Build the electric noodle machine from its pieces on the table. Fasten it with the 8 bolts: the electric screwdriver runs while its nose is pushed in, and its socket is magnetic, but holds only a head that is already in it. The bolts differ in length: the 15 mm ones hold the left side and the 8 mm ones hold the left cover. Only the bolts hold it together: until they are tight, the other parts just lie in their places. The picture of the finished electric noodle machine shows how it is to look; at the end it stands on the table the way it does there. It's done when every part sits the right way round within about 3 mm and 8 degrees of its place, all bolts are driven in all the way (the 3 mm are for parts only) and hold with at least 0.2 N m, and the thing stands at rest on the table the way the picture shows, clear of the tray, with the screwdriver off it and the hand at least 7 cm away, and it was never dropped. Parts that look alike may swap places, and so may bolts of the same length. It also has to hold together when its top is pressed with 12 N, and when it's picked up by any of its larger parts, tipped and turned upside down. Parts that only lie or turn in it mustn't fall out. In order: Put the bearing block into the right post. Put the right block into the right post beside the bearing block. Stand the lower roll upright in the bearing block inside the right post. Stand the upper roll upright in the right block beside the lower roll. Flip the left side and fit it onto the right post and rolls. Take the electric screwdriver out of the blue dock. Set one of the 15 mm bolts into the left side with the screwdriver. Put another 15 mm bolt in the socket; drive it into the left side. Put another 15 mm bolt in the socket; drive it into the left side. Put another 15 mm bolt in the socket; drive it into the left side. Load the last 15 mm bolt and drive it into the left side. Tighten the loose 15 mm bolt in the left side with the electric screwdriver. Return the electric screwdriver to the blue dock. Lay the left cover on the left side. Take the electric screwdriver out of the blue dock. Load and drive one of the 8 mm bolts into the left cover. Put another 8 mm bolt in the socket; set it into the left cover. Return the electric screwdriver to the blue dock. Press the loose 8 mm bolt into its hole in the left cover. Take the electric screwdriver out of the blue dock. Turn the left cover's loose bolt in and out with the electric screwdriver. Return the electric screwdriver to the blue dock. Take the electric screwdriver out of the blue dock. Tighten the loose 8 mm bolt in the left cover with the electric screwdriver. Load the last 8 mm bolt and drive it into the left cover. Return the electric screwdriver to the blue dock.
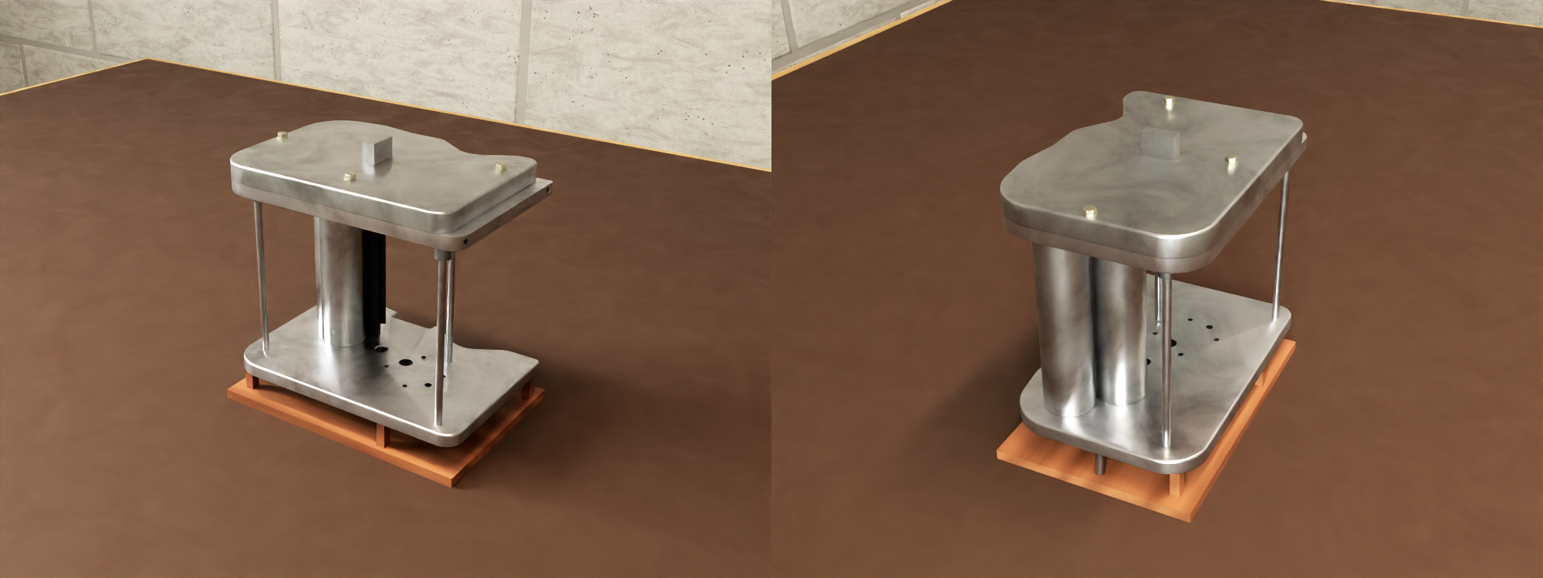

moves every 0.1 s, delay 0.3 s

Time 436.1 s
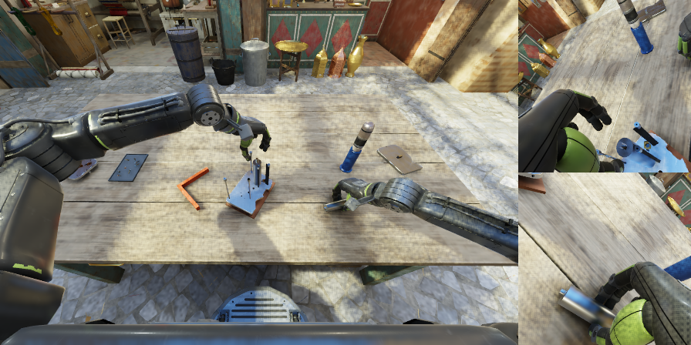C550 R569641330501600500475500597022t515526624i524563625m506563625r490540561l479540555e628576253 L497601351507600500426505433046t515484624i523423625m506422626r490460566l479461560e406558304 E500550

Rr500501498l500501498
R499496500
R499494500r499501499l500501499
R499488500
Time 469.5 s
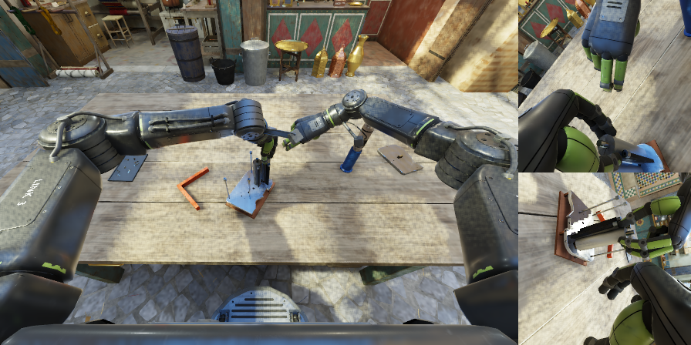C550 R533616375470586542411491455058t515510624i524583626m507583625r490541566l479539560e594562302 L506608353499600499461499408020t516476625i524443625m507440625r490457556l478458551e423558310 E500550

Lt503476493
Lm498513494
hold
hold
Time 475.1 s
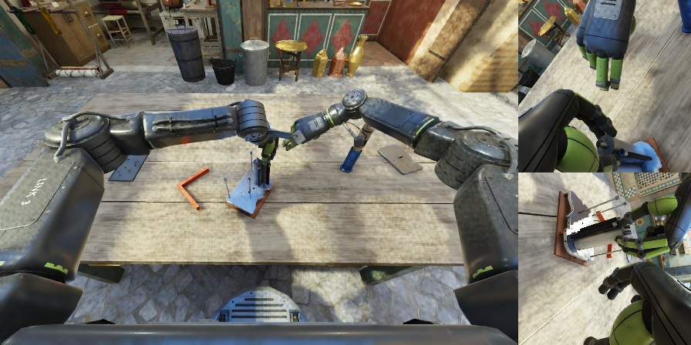C550 R534612375470586542411491455058t515510624i524583626m507583625r490541566l479539560e595558301 L508605352497600498461497408019t514476625i524444625m506440625r490457556l478458551e426555310 E500550

L504497502
L503497501
L501497500m499514493
L501497500
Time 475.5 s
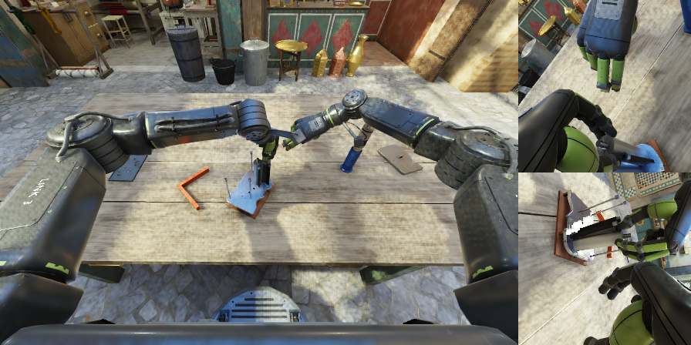C550 R534612375470586542411491455058t515510624i524583626m507583625r490541566l479539560e595558301 L509606353497600498461497408019t514476625i524444625m506440626r490457556l478458551e427555310 E500550

Li497511495
L500497499
L499497497
L498498496502500499500i498510496
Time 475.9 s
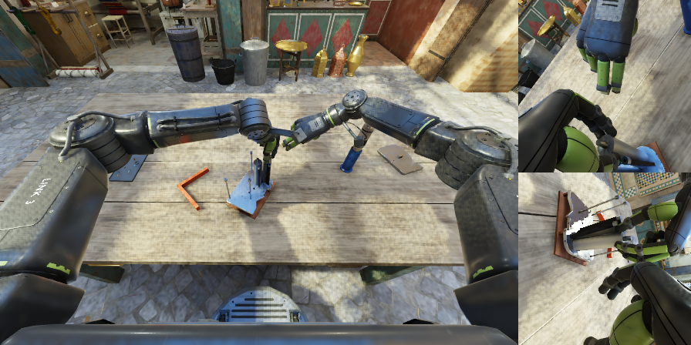C550 R533616375470586542411491455058t515510624i524583626m507583625r490541566l479539560e594562301 L508610354497600497461497408019t515476625i524444625m506440626r490457556l478458551e426559311 E500550

L498498494t505477493i498511496
L497499493502500499500m500514492
L498499491502500499500i498513495m500515492
L498499491t503480493
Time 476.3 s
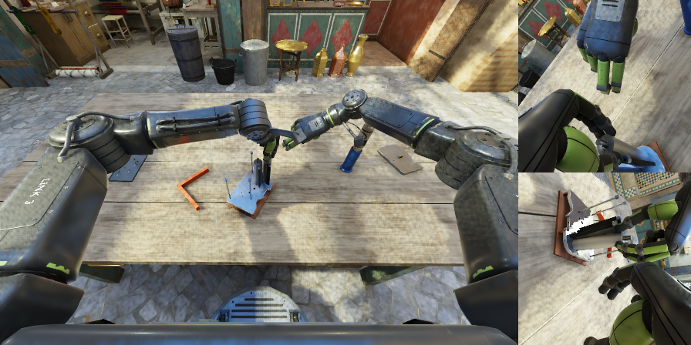C550 R533616375470586542411491455058t515510624i524583626m507583625r490541566l479539560e594562301 L508610354498600499461498408019t516475625i523442625m505439626r490457556l478458551e425559310 E500550

L498499493501500500500t502480494i498514494m500516492
Li498513495
Lt502477493i498511495m499514493
Lt502476493i498511496m499513494
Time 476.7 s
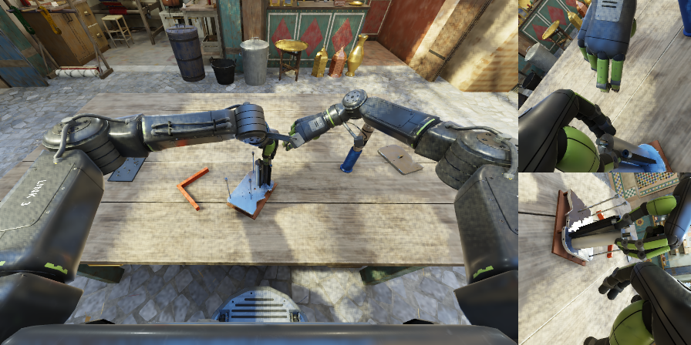C550 R533616375470586542411491455058t515510624i524583626m507583625r490541566l479539560e594561301 L507610352499600501461500408019t517474624i523442626m506439626r490457556l478458551e423559310 E500550

hold
hold
Lt501476493
Li499510496
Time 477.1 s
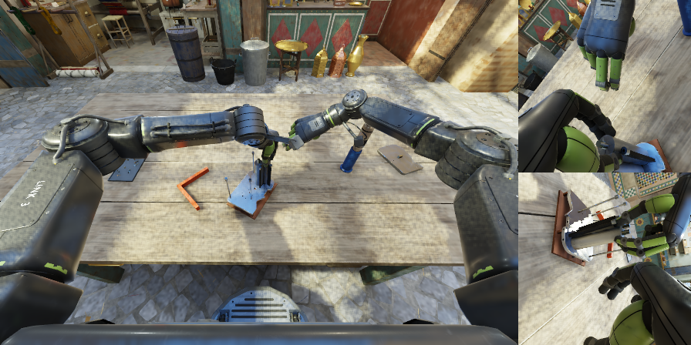C550 R533616376470586542411491455058t515510624i524583626m507583625r490541566l479539560e594562302 L507610352499600501461501408019t517476625i523443625m506440625r490457556l478458551e423560310 E500550

hold
hold
Li498510496
hold
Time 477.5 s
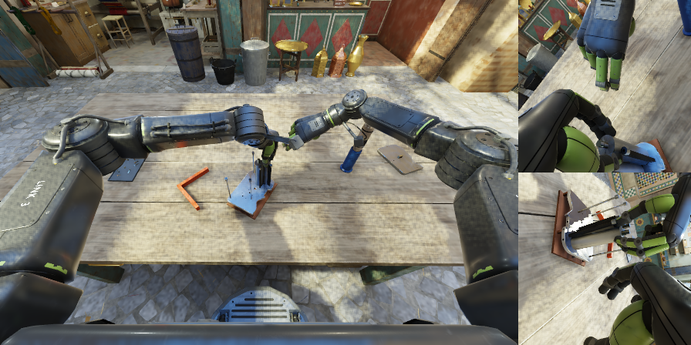C550 R533616375470586542411491455058t515510624i524583626m507583625r490541566l479539560e594562302 L507610352499600501461501408019t517476625i523443625m507440625r490457556l478458551e423560310 E500550

Lt500476493
hold
hold
hold
hold
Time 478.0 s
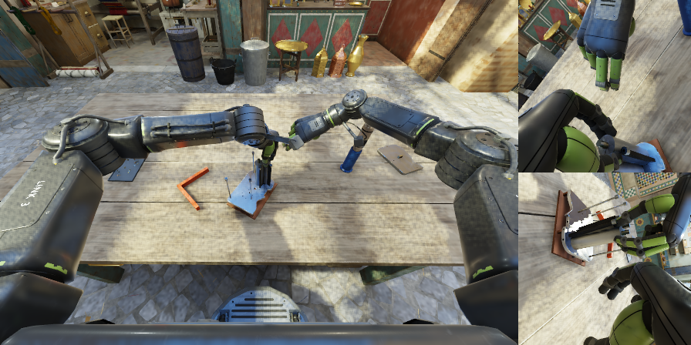C550 R533616375470586542411491455058t515510624i524583626m507583625r490541566l479539560e594562302 L507610352499600501461501408019t517476625i524443625m507440625r490457556l478458551e423560310 E500550

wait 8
Lm498513493
hold
hold
hold
Lt500476493i498509497
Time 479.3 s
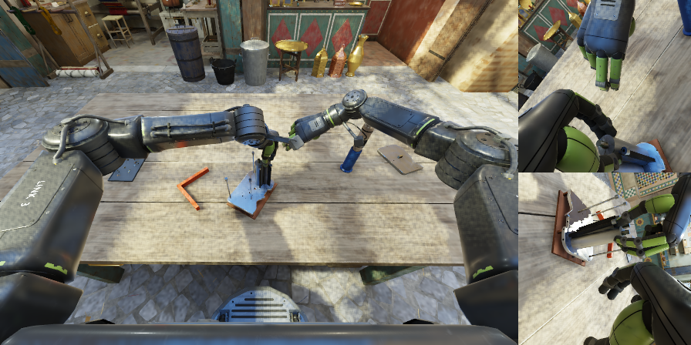C550 R533616375470586542411491455058t515510624i524583626m507583625r490541566l479539560e594562302 L507610352499600502461501408019t516476625i524443625m507440625r490457556l478458551e423560310 E500550

hold
hold
Li498509496
Lt500476493
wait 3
Lt499476493
hold
Lm500514493
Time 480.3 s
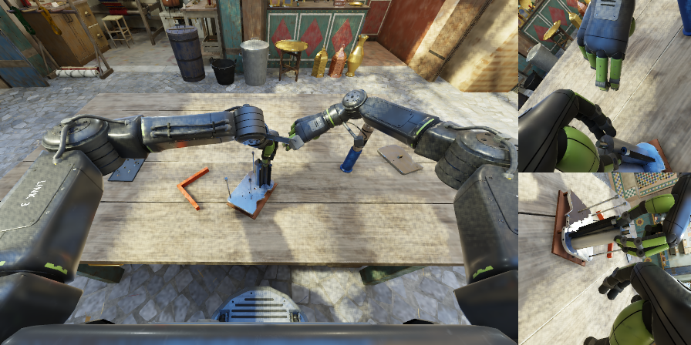C550 R533616375470586542411491455058t515510624i524583626m507583625r490541566l479539560e594562302 L507610352499600501461501408019t516475625i523443625m506440625r490457556l478458551e423560310 E500550

hold
hold
hold
Lm499513493
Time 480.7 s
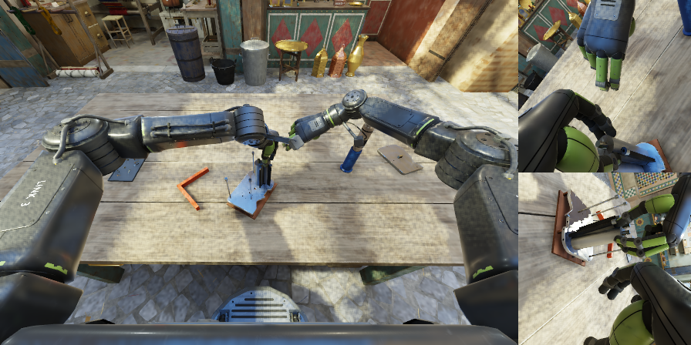C550 R533616375470586542411491455058t515510624i524583626m507583625r490541566l479539560e594562302 L507610352499600501461501408019t515476625i523444625m506440625r490457556l478458551e423560310 E500550

hold
Li498508497
Lm499514493
L501498498501500500500
L503499497502501501500e503497501
L502499497
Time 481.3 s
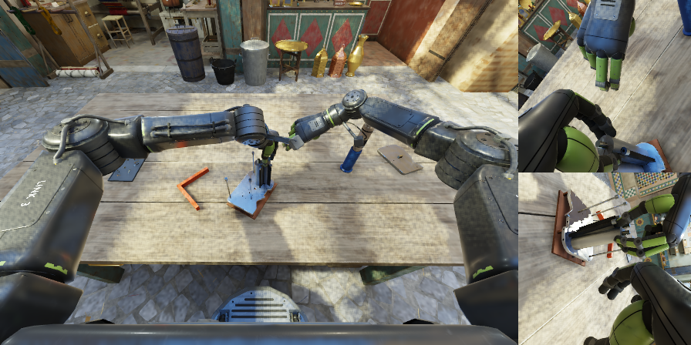C550 R533616375470586542411491455058t515510624i524583626m507583625r490541566l479539560e594562302 L507610352499600501461501408019t515476625i523444625m506439625r490457556l478458551e423560310 E500550

L501499498501501500500t502476493i499508497
hold
L499497499
hold
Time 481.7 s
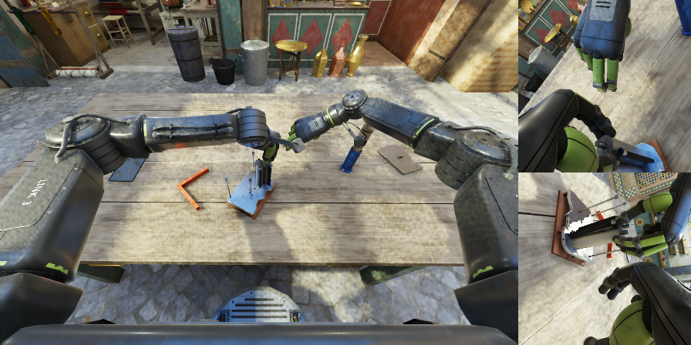C550 R533616375470586542411491455058t515510624i524583626m507583625r490541566l479539560e594562302 L508610352498600503460502408019t514475625i523444625m506439625r490457556l478458551e424559310 E500550

hold
hold
hold
hold
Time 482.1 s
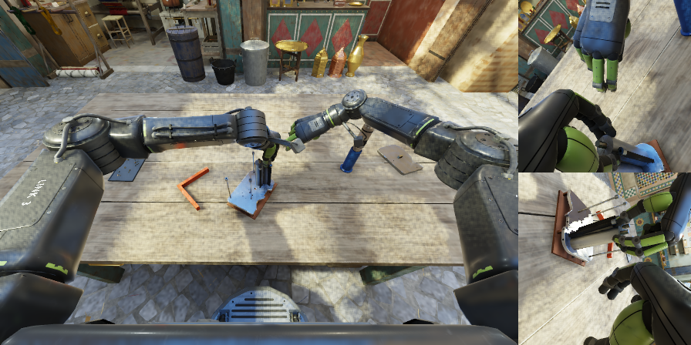C550 R534612375470586542411491455058t515510624i524583626m507583625r490541566l479539560e595558301 L509606351498600503459502409019t514476625i523444625m506439625r490457556l478458551e425555309 E500550

hold
hold
hold
Lt503476493
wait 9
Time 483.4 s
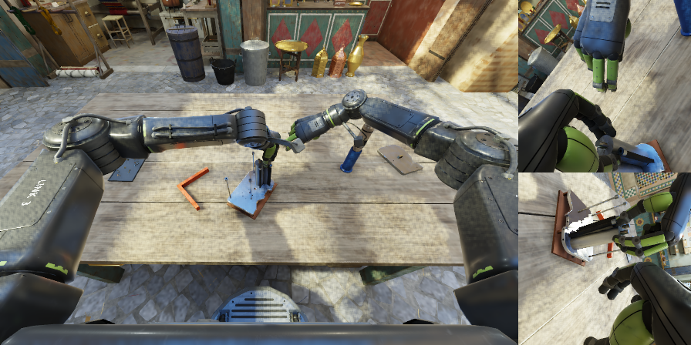C550 R533616375470586542411491455058t515510624i524583626m507583625r490541566l479539560e594562302 L508610352498600503459502409019t514476625i523444625m506439625r490457556l478458551e423559310 E500550

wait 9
Lt503476493
hold
hold
hold
hold
hold
hold
hold
hold
Lt504476493
hold
hold
hold
hold
hold
hold
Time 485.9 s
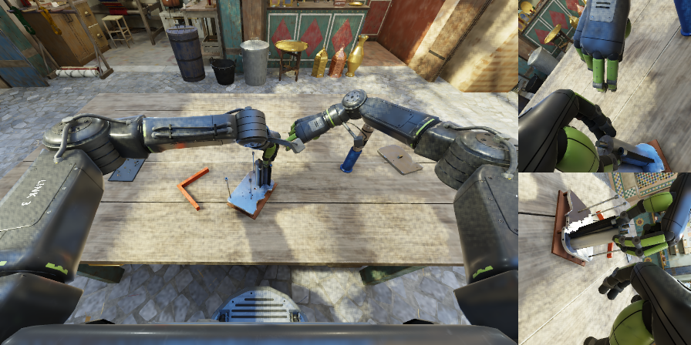C550 R534612375470586542411491455058t515510624i524583626m507583625r490541566l479539560e595558301 L509606351498600503459502409019t515476625i523444625m506440625r490457556l478458551e425555309 E500550

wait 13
Li499507498
hold
Lt503476492
hold
hold
Li498508497
Lt503476493
hold
hold
hold
hold
hold
hold
hold
hold
hold
hold
hold
hold
L501498499
L501499499
Li499507497
L500500498
hold
L500501498
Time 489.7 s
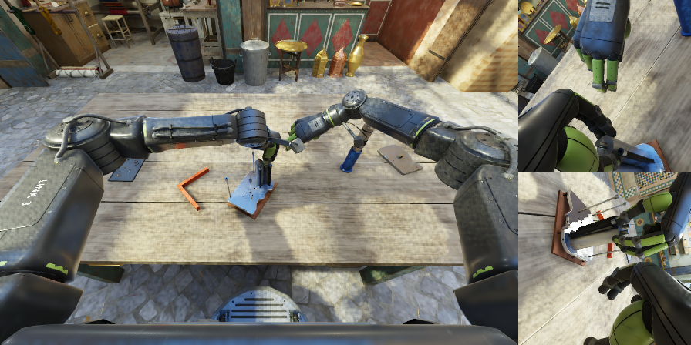C550 R534612375470586542411491455058t515510624i524583626m507583625r490541566l479539560e595558301 L509606351498600504459503409019t514476624i523444625m506440625r490457556l478458551e425555309 E500550

L500501499
hold
hold
hold
hold
hold
hold
hold
hold
hold
Lt504475493
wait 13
Lt505475493
hold
hold
hold
hold
Lt505475492
hold
hold
hold
Lm500515493
hold
hold
Lm498514493
Lm498514493
hold
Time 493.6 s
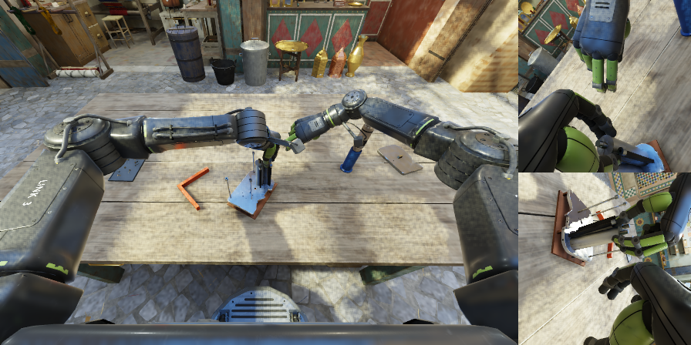C550 R534612375470586542411491455058t515510624i524583626m507583625r490541566l479539560e595558301 L509607351498600504459503409019t515476624i524444625m507440625r490457556l478458551e425555310 E500550

hold
hold
hold
hold
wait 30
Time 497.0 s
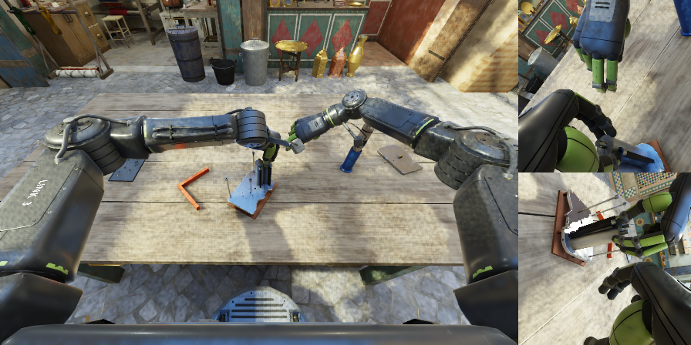C550 R534612375470586542411491455058t515510624i524583626m507583625r490541566l479539560e595558301 L509607351498600504459503409019t515476624i524444625m506440625r490457556l478458551e425555310 E500550

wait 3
Lt504476493
L501503498t502488498i499503499m500507497
Lt500501500i500499500m500499500
Lt500502500i500497500m500498500
Lt501503499i500495500m500495500
L499501500t501503499i500489500m500492500r500501502l500501502
Lt501501499r500501504l500501503
Lt500499500r500503505l501503504
Lt500498500i500497500r500501506l501501505
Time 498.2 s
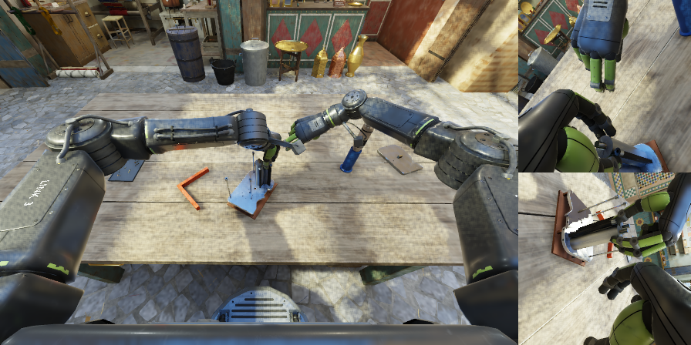C550 R533616376470586542411491455058t515510624i524583626m507583625r490541566l479539560e594562302 L508611352498600504459503409025t514480624i523441625m506437625r490457556l478458551e424560310 E500550

Lt500497501l500500503
Lr500500504l500500503
L499498499t500497500r500500503l500500503
L499497499t500497500i500500501
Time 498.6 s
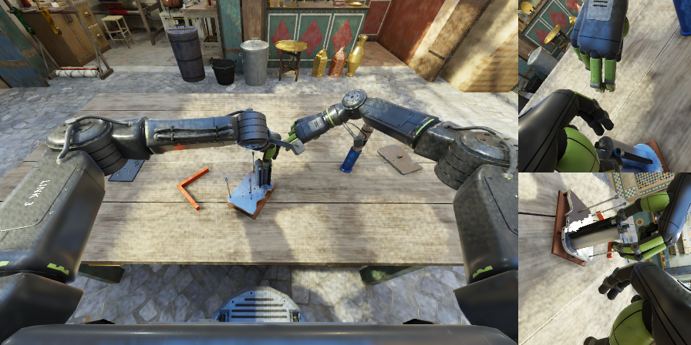C550 R533616376470586542411491455058t515510624i524583626m507583625r490541566l479539560e594562302 L508611352498600503460502409035t515481624i523432625m506431625r490460561l479461555e424560310 E500550

L499493499
L499489500t500497500
L499483499
L500478499
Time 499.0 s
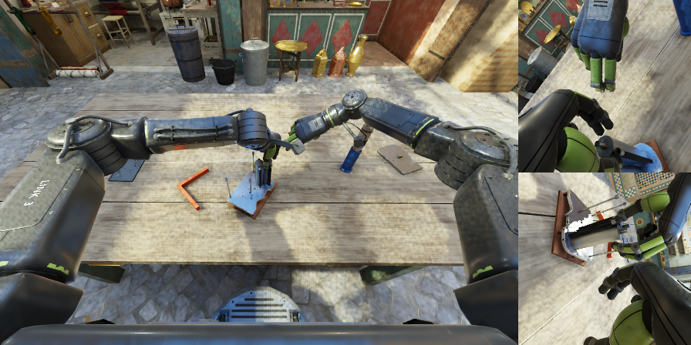C550 R533616376470586542411491455058t515510624i524583626m507583625r490541566l479539560e594562302 L508611352498600503460502409034t515479625i523431625m506431625r490460566l479461559e424560310 E500550

L500474498
L500470499t500498500
L499469499
L498472500e501483500
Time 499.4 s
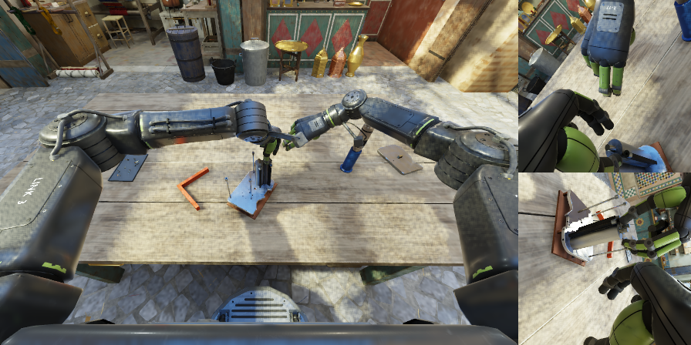C550 R533616376470586542411491455058t515510624i524583626m507583625r490541566l479539560e594562302 L508605352498600504460503409031t515477625i523431626m506431625r490459566l479461560e424557310 E500550

Re498501501 L499478499
L499484499t499500500
L499493497
hold
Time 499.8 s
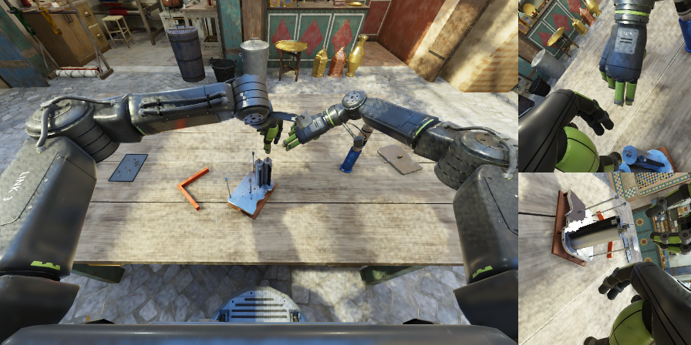C550 R533616375470586542411491455058t515510624i524583626m507583625r490541566l479539560e594561302 L508593352498600503460502409030t516475625i523431626m506431625r490459566l479461560e424551310 E500550

hold
hold
hold
hold
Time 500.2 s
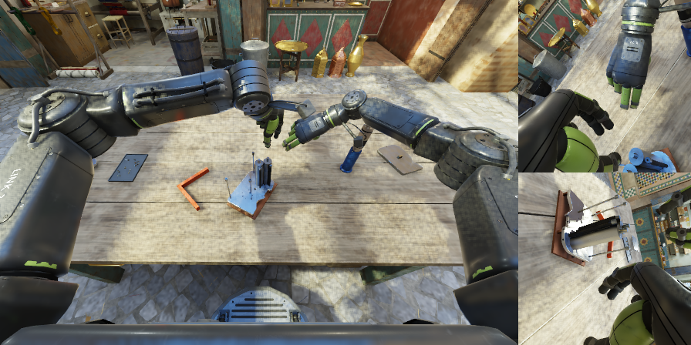C550 R533616376470586542411491455058t515510624i524583626m507583625r490541566l479539560e594562302 L508589351498600504460503409029t515475625i523431626m506431625r490459566l479461560e424549310 E500550

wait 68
R499498499
R500494499
R500490499
R501486498
R500484498
R500485499
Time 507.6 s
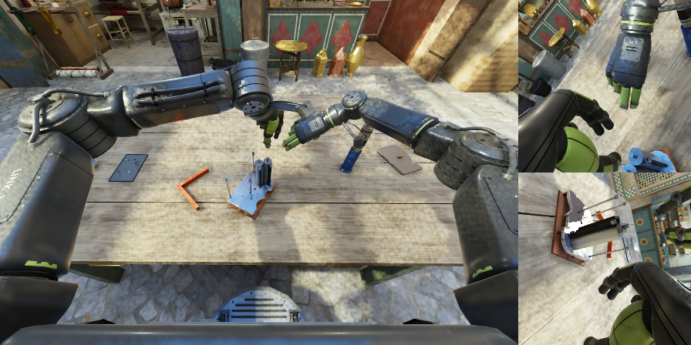C550 R533615376470586542411491455058t515510624i524583626m507583625r490541566l479539560e594562302 L508589351498600503460502409029t515475625i523431626m506431625r490459566l479461560e424549310 E500550

R499489500
R499494500
hold
hold
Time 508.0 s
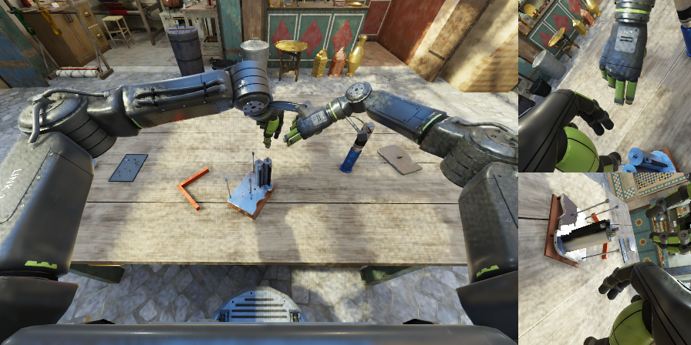C550 R533610375470586542411491455058t515510624i524583626m507583625r490541566l479539560e595559301 L508589351498600503460502409029t515475625i523431626m506431625r490459566l479461560e424549310 E500550

hold
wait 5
B500504500
B501511500
B502520500
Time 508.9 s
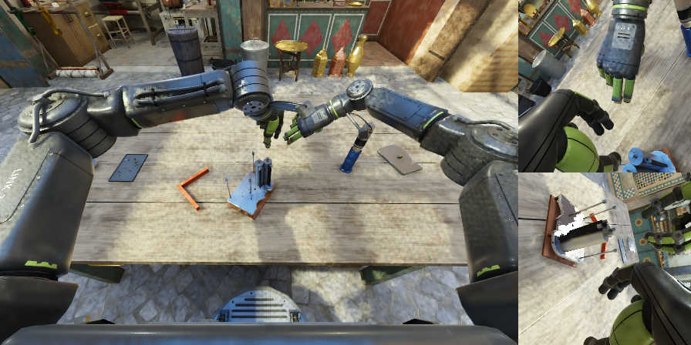C550 R533609376470586542411491455058t515510624i524583626m507583625r490541566l479539560e595559301 L508589351498600503460502409029t515475625i523431626m506431625r490459566l479461560e424549310 E500550

B503528500
B503536499
B503543499
B504549499
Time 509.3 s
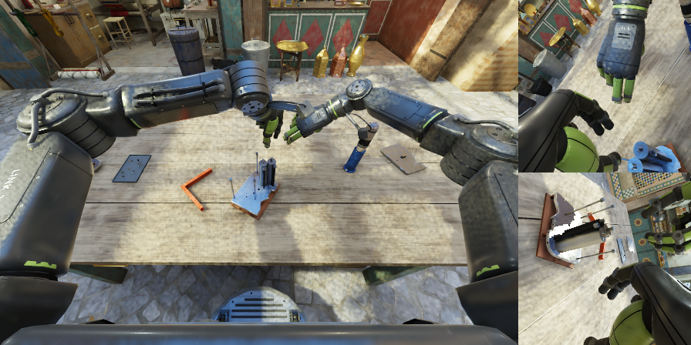C550 R528606375470586542411491455058t515510624i524583626m507583625r490541566l479539560e591556301 L503586351498600504460502408029t515475625i523431626m506431625r490459566l479461560e420546309 E500550

B505554499
B505559499
R499499499 B506563499
L499499499 B506567499
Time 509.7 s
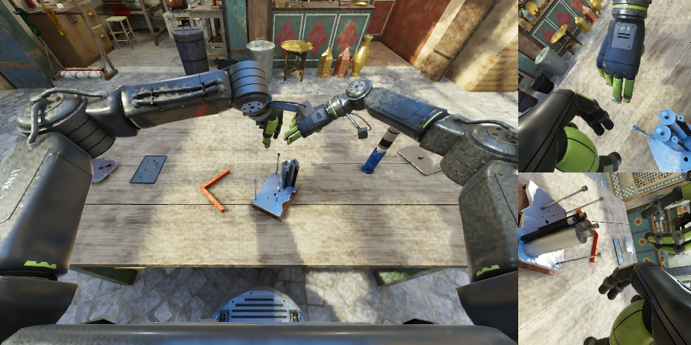C550 R532606377470586542411491455058t515510624i524583626m507583625r490541566l479539560e596556302 L506586352498600504459502409029t515475625i523431626m506431625r490459566l479461560e425546311 E500550

B506569499
B506571499
B506571498
B506570498
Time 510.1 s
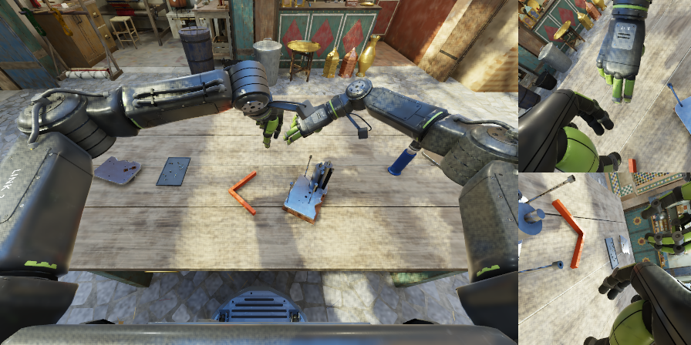C549 R530601382470586541412491454058t515510624i524583626m507583625r490541566l479539560e597551308 L506581357498600503461502408029t515475625i523431626m506431625r490459566l479461560e426541315 E500550

B506569499
B506566499
B505562499
B505558499
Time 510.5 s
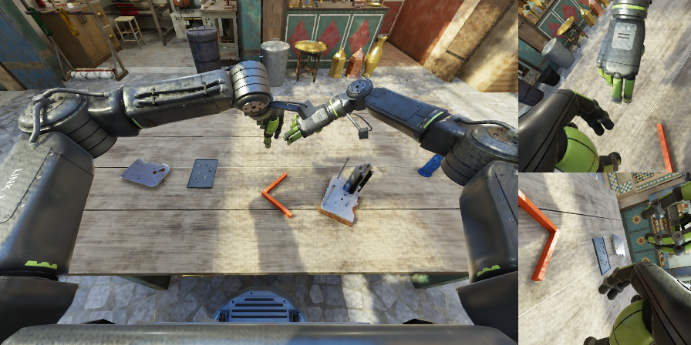C550 R535605378470586542411491454058t515510624i524583626m507583625r490541566l479539560e601555303 L510585353498600503460502408029t515475625i523431626m506431625r490459566l479461560e431545311 E500550

B505553499
B504547499
B503541499
B503534499
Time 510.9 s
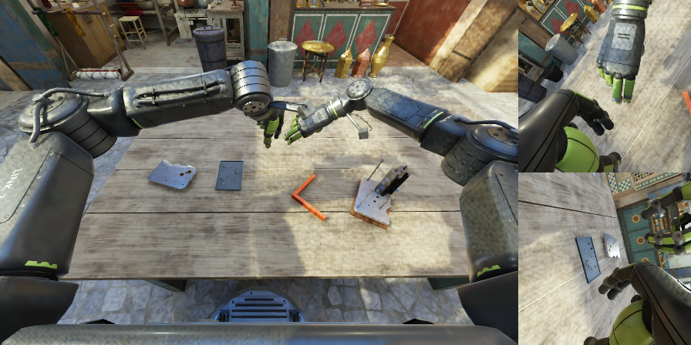C550 R532604376470586542411492455058t515510624i524583626m507583625r490541566l479539560e597555302 L507585352498600503460503408029t515475625i523431626m506431625r490459566l479461560e426545311 E500550

B503526500
B502517500
B501509500
hold
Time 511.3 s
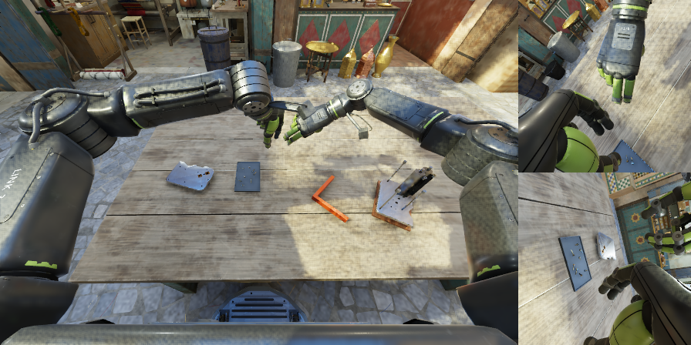C550 R533607376471586542411492456058t515510624i524583626m507583625r490541566l479539560e596558301 L507588352499600504459503409029t515475625i523431626m506431625r490459566l479461560e425548311 E500550

hold
hold
hold
hold
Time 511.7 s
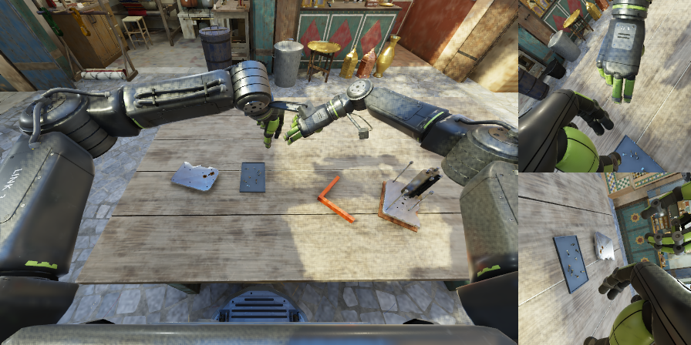C550 R536606377470586542411491454058t515510624i524583626m507583625r490541566l479539560e599557303 L511587353498600503460502408029t515475625i523431626m506431625r490459566l479461560e428547311 E500550

hold
hold
hold
hold
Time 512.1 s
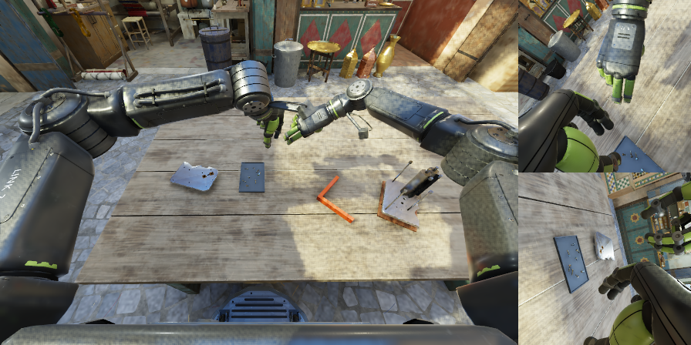C550 R536606377470586542411491454058t515510624i524583626m507583625r490541566l479539560e598557304 L511587353498600503460502408029t515475625i523431626m506431625r490459566l479461560e427547311 E500550

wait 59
Re498509500
Re498517500
Re497519500
Re496519500
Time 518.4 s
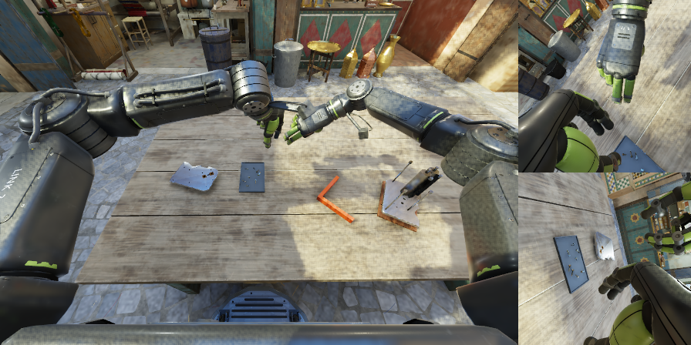C550 R536606377470586542412491454058t515510624i524583626m507583625r490541566l479539560e598557304 L511587353498600503460502408029t515475625i523431626m506431625r490459566l479461560e427547311 E500550

Re495517500
Re494519500
Re492518500
Re491518500
